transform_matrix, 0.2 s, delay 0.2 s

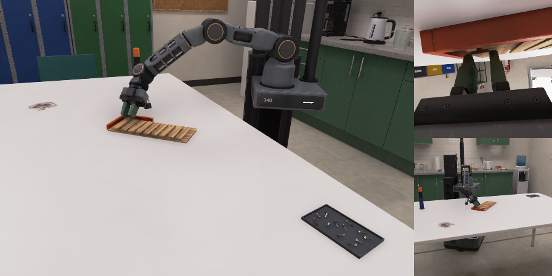R 350 -607 41, 71 -16 -69, 21 98 -2, 22. Base. Camera 1481 -216 469, -91 -6 -41, -8 100 3
matrix: -0.678 0.206 0.706 0.350 0.126 0.978 -0.165 -0.607 -0.724 -0.022 -0.689 0.041; gripper: 0.022
base: 0.000 0.000 0.000

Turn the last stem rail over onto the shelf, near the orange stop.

matrix: -0.678 0.207 0.705 0.350 0.126 0.978 -0.166 -0.607 -0.724 -0.024 -0.690 0.039; gripper: 0.037
